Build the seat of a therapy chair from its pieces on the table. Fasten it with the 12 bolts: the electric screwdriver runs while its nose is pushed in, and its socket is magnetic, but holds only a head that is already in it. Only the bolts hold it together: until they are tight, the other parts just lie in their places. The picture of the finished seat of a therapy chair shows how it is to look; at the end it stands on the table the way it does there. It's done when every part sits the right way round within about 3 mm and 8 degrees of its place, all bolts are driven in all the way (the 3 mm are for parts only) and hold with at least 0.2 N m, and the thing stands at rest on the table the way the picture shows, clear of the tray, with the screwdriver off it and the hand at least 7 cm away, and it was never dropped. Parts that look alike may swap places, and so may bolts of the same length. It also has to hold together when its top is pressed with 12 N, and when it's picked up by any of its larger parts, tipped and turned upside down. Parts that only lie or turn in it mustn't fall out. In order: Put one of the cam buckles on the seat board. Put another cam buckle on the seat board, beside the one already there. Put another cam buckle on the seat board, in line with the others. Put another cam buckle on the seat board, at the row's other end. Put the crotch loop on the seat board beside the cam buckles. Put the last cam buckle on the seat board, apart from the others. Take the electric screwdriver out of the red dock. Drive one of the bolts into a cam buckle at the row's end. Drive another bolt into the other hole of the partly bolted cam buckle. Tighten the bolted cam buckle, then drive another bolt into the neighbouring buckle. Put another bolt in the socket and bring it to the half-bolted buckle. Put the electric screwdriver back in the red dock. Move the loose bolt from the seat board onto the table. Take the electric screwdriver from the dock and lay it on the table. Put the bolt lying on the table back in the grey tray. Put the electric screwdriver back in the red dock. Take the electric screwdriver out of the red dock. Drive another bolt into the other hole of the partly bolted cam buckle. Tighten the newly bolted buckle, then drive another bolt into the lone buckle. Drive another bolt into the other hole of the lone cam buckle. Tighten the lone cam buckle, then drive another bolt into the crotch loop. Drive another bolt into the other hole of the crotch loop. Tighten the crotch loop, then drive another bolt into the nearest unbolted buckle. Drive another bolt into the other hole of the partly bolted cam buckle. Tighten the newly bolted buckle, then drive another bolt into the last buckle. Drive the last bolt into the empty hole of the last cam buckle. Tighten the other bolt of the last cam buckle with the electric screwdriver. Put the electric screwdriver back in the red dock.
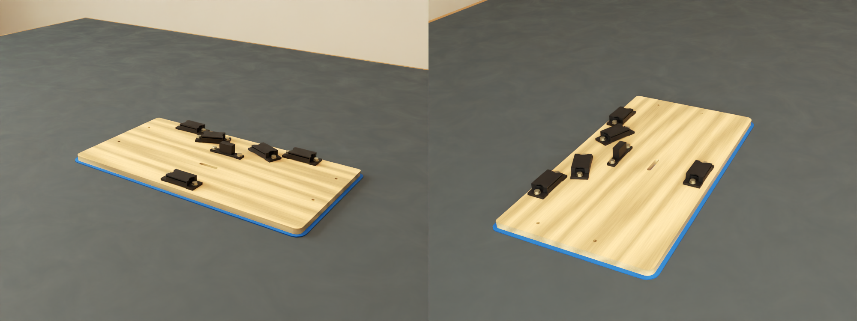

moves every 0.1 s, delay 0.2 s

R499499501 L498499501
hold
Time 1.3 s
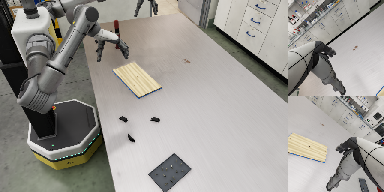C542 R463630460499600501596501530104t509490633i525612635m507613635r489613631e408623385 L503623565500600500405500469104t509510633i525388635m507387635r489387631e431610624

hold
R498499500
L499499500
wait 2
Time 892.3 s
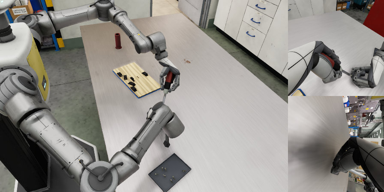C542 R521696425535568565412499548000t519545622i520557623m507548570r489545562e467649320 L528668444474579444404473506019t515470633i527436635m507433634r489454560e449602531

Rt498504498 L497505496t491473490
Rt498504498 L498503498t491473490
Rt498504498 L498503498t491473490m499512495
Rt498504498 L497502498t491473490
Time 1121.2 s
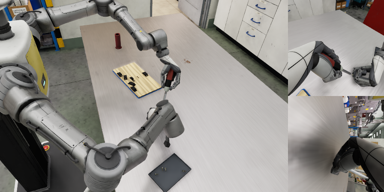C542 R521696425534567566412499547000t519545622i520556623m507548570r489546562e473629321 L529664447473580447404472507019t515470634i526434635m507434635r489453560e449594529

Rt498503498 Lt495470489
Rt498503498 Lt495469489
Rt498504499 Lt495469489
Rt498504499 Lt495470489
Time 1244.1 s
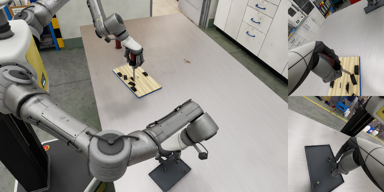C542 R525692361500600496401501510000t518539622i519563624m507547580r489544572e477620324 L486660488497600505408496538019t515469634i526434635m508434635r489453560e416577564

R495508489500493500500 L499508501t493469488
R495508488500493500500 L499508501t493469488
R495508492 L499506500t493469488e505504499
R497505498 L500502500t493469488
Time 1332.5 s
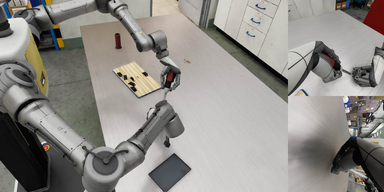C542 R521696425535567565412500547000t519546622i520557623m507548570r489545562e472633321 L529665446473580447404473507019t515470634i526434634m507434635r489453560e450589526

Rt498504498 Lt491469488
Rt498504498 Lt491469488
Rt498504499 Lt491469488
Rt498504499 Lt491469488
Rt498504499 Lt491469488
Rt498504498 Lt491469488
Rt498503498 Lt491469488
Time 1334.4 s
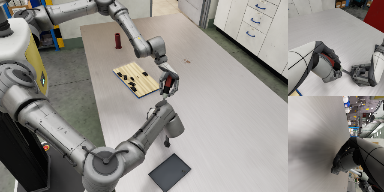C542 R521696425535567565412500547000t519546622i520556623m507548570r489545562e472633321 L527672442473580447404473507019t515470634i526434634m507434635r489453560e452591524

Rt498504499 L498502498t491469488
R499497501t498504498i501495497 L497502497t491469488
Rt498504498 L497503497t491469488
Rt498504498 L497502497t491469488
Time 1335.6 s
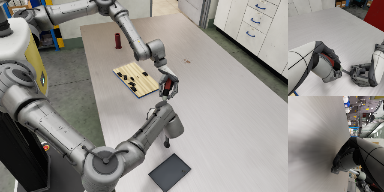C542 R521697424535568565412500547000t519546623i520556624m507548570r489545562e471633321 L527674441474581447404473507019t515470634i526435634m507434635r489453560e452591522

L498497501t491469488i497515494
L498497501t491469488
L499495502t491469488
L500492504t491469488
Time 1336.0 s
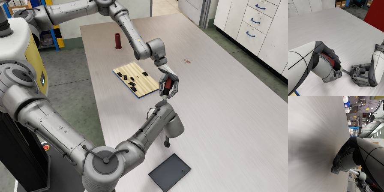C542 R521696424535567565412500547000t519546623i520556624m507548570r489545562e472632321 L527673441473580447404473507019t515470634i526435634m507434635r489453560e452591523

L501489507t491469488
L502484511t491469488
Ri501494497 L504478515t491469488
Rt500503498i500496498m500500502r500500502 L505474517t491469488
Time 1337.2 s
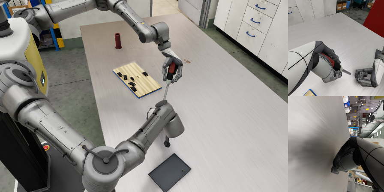C542 R521696425535567565412500547000t519547622i520556624m507548572r489545564e472632321 L531658452473580447404473507019t515470634i526435634m507434635r489453560e448587530

Rm500499502r500499502 Lt491469488
Rm500499503 Lt491469488
Ri501496498 Lt491469488
Rt500504498m500500501 Lt491469488
Rm500501499 Lt491469488
Rr500500499 Lt491469488
Lt491469488
Rm500500499r500501499 Lt491469488
Rr500501499 Lt491469488
Rm500500499 Lt491469488
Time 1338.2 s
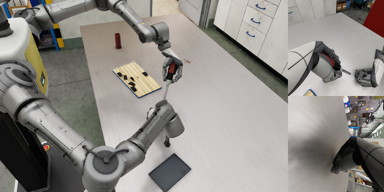C542 R521696425535567565412500547000t519547622i520556624m507548572r489545564e472632321 L531658452473580447404473507019t515470634i526435634m507434635r489453560e448587530

Lt491469488
Lt491469488
Lt491469488
Rr500500499 Lt491469488
Lt491469488
Lt491469488
Lt491469488
Lt491469488
Lt491469488
Lt491469488
Lt491469488
Lt491469488
Lt491469488
Lt491469488
Lt491469488
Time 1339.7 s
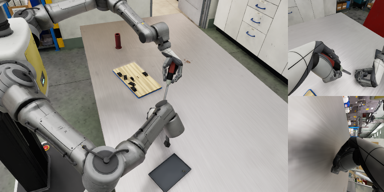C542 R521696425535567565412500547000t519547622i520556624m507548572r489545563e472632321 L531658452473580447404473507019t515470634i526435634m507434635r489453560e448587530

Lt491469488
Lt491469488
Lt491469488
Lt491469488
Lt491469488
Lt491469488
Lt491469488
Lt491469488
Lt491469488
Lt491469488
Lt491469488
Lt491469488
Lt491469488
Lt491469488
Lt491469488
Lt491469488
Lt491469488
R498497500 L496497502501501499500t491469488
R499494500499500501500 L490494505503503498500t491469488e498491501
R500490498495500503500t500503499r500500501 L481491509507505497500t491469488
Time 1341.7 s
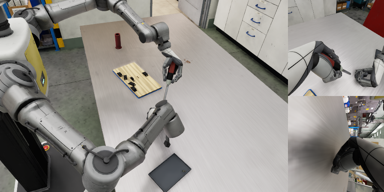C542 R521696425535567565412500547000t519547622i520556624m507548572r489545563e472632321 L531658452474581447404473507019t515470634i526435634m507434635r489453560e448587530

R502485496488500506500t500499499i500500499m499500502r500499503 L469487514512508494500t491469488
R504483495483501509500t499494500i499505500m499501504r500499506 L460486518515510492500t491469488
R505483494479504512500t499493500i499507500m499502505r500498507 L456488521516511491500t491469488
R506486493478508513500m500501504r500499505 L455492522516512491500t491469488
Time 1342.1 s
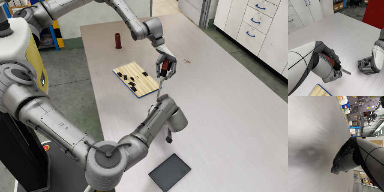C542 R522691422529579554412499548000t519545622i520557623m507548574r489544566e476625324 L519654458476590464403480514019t515470634i526435634m507434635r489453560e442573535

R506489493480513513500e515478519 L455497523516513490500t491469488
R506491493482517513500 L455503523515513490500t491469488
R505491493484520513500m500499501 L455507523514512490500t491469488
R505492493486522513500 L461511520512510491500t491469488
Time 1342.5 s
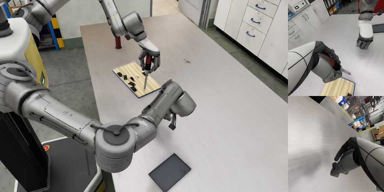C542 R525688417517596523423499563000t518540622i519563623m507549578r489543571e481615331 L500653469487599490404491528019t515470634i526435634m507434635r489453560e431565545

R505492491489523512500m500499501 L473515514508507494500t491469488
R505493489491524510500m500499501e500489499 L485515508504505497500t491469488
R505493487494526509500m500499501 L494511503t491469488
R505492486496527507500 L497506501t491469488
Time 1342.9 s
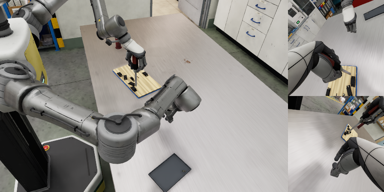C542 R527685412503600502449500586000t518539622i519563624m507548579r489543571e482610332 L489659476498600504408497538019t515470634i526435634m507434635r489453560e425570553

R505492485498528504500e489487482 L499501500500500501500t491469488
R504493485500529501500 L499499500t491469488e503498497
R502495484500529500500e484485478 Lt491469488
R502496484500530500500 Lt491469488
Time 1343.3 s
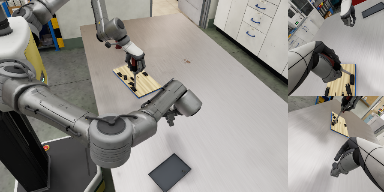C542 R529682406496600499490501599000t518539622i519563624m507547580r489543571e478604324 L489661476497600504408496538019t515470634i526435634m507434635r489453560e426570554

R504494484500530499500 Lt491469488
R503496484500529499500 Lt491469488
R502496484500529499500 Lt491469488
R502497484500530499500 Lt492469488
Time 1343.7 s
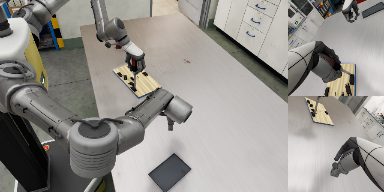C542 R531680398495600501534501594000t518539622i519563624m507547580r489543571e470597315 L488661476497600504408496538019t515470634i526435634m507434635r489453560e426571553

R502497484500530499500 Lt492469488
R502498484500529499500 Lt492469488
R502499484500529499500 Lt492469488
R502500484500530499500 Lt492469488
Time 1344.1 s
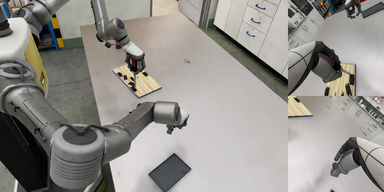C542 R532679391496600502572501570000t518539622i519563624m507547580r489543571e464597308 L488661476497600504408496538019t515470634i526435634m507434635r489453560e426571553

R502501484500530499500 Lt492469488
R501502484500530499500 Lt492469488
R500502484500530500500e501507500 Lt492469488
R500502484500530500500 Lt492469488
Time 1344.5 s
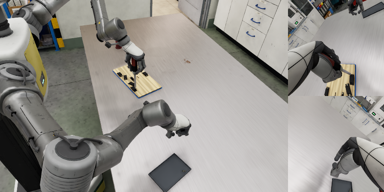C542 R533680384498600504595501531000t518539622i519563624m507547580r489543571e461601305 L488661476497600504408496538019t515470634i526435634m507434635r489453560e426571553

R500502484499530500500 Lt492469488
R500504484499530500500 Lt492469488
R500504485499530500500 Lt492469488
R500504485499530500500 Lt492469488
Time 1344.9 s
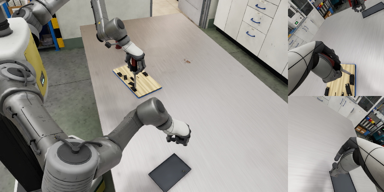C542 R534681377500600505599501487000t518539622i519563624m507547580r489543571e462604306 L488661476497600504408496538019t515470634i526435634m507434635r489453560e426571553

R499505485499529501500e513507512 Lt492469488
R499506485499530501500 Lt492469488
R499507485499530501500 Lt492469488
R498509485498530501500 Lt492469488
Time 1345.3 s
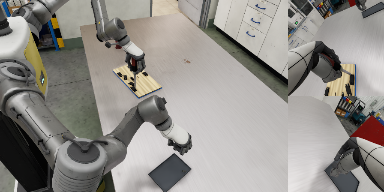C542 R535683371502600506583501445000t518539622i519563624m507547580r489543571e466607309 L489661476497600504408496538019t515470634i526435634m507434635r489453560e427570554

R499508486498530501500e514510515 Lt492469488
R499508486499530500500 Lt492469488
R499507485499530501500 Lt492469488
R498508485499529501500 Lt492469488
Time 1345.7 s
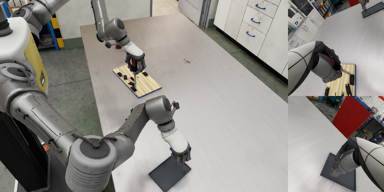C542 R535687364504600504551501414000t518539622i519563624m507547580r489543571e470612314 L488661476497600504408496538019t515470634i526435634m507434635r489453560e426571553

R497509486499528501500 L498499500t492469488
R497508488499525501500 Lt492469488
R498506491499518501500 Lt492469488
R498503496500510501500 Lt492469488
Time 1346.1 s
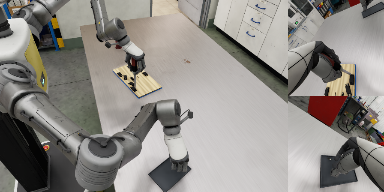C542 R535691357505600502511501401000t518539622i519563624m507547580r489543571e473616318 L488661476497600504408496538019t515470634i526435634m507434635r489453560e426571553

R499500499500504500500 Lt492469488
R499499500 Lt492469488
Lt492469488
Lt492469488
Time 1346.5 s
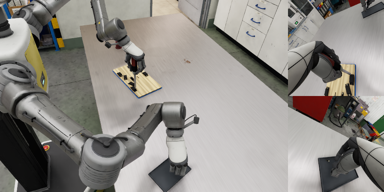C542 R535692356504600501502501400000t518539622i519563624m507547580r489543571e474617319 L488661476497600504408496538019t515470634i526435634m507434635r489453560e426571553

Lt492469488
Lt492469488
Lt492469488
Lt492469488
Lt492469488
Lt492469488
Lt492469488
Lt492469488
Lt492469488
Lt492469488
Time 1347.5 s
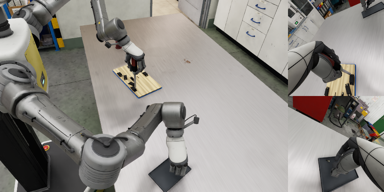C542 R535692356504600501502501400000t518539622i519563624m507547580r489543571e474617319 L488661476497600504408496538019t515470634i526435634m507434635r489453560e426571553

Lt492469488
Lt492469488i496515494
Lt492469488
Lt492469488
Lt492469488
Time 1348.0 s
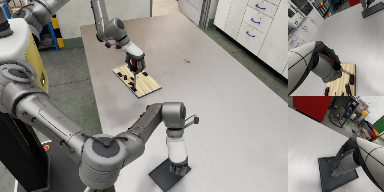C542 R535692356504600501502501400000t518539622i519563624m507547580r489543571e474617319 L488661476497600504408496538020t515470634i525434634m507434635r489453560e426571553

Lt492469488
Lt492469488
Lt492469488
Lt492469488
Lt492469488
Lt492469488
Lt492469488
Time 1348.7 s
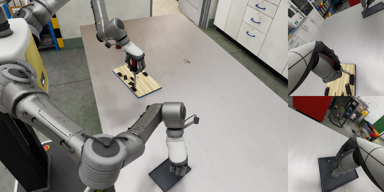C542 R535692356504600501502501400000t518539622i519563624m507547580r489543571e474617319 L488661476497600504408496538020t515470634i525434634m507434635r489453560e426571553

Lt492469488
Lt492469488
Lt491469488
Lt491469488
Lt491469488
Lt491469488
Lt491469488
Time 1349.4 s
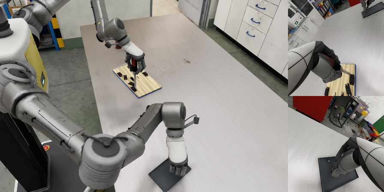C542 R535692356504600501502501400000t518539622i519563624m507547580r489543571e474617319 L488661476497600504408496538020t515470634i525434634m507434635r489453560e426571553

Lt491469488
Lt491469488
Lt491469488
Lt491469488
Lt491469488i498515495
Lt491469488
Lt491469488
Lt491469488
Lt491469488
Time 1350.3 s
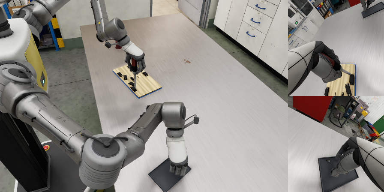C542 R535692356504600501502501400000t518539622i519563624m507547580r489543571e474617319 L488661476497600504408496538020t515470634i525434635m507434635r489453560e426571553

Lt491469488
Lt491469488
Lt491469488
Lt491469488
Lt491469488
Lt491469488
Lt491469488
Lt491469488
Lt491469488
Lt491469488
Lt491469488
Lt491469488
Lt491469488
Lt491469488
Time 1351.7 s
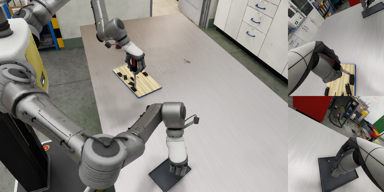C542 R535692356504600501502501400000t518539622i519563624m507547580r489543571e474617319 L488661476497600504408496538020t515470634i525434635m507434635r489453560e426571553

Lt491469488
Lt491469488
Lt491469488
Lt491469488
R501500500500499500500e503498504 L499501501t491469488
R505502499500497500500 L499505501t491469488
R509504500500494500500 L500508501t491469488
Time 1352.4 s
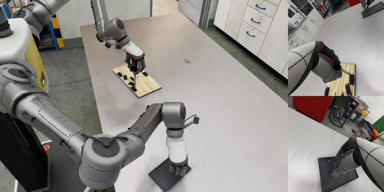C542 R535693356504600501503501400000t518539622i519563624m507547580r489543571e474617319 L488661476497600504408496538020t515470634i525434635m507434635r489453560e426571553

R511507500500493500500 L500508500t491469488
R509507500500494499500 L500505500t491469488
R503505500 L499503500t491469488
R500502500 Lt491469488
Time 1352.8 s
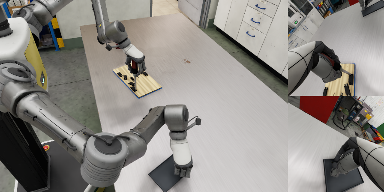C542 R540696356504600502512501401000t518539622i519563624m507547580r489543571e475618321 L489665476497600504408496538020t515470634i525434635m507434635r489453560e428574554

R499500500500500500500 L495500502t491469488
R499500501 Lt491469488
R499501502 L500500501t491469488
R498501503i499501501 Lt491469488
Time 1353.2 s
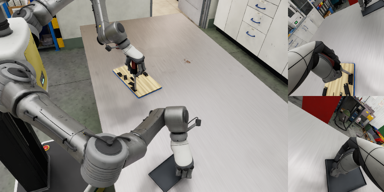C542 R540697356504600502512501401000t518539622i519562623m507547580r489543571e475618321 L488665476497600504408496538020t515470634i525434635m507434635r489453560e427575554

R498501504 L498498502t491469488
R498502505i499501502 L497498501t491469488
L500499499t491469488
R498501502 L501499498t491469488
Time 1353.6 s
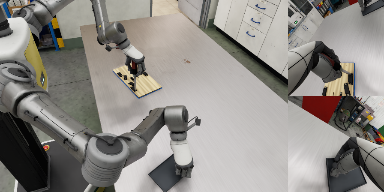C542 R540697357504600502512501401000t518539622i519562623m507547580r489543571e475619322 L488665476497600504408496538020t515470634i525434635m507434635r489453560e427575554

L497498500t491469488m500512495
Lt491469488
L501498500t491469488
R499500501 Lt491469488
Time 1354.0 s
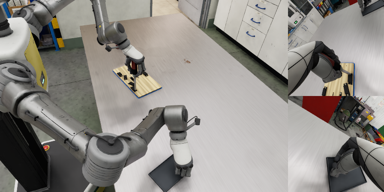C542 R540697357504600502512501401000t518539622i519562624m507547580r489543571e475619322 L488665476497600504408496538020t515470634i525434635m507434635r489453560e427575554

Ri500501500 L498499500t491469488
L496500501t491469488
L498500501t491469488
R499500501 L500499500t491469488
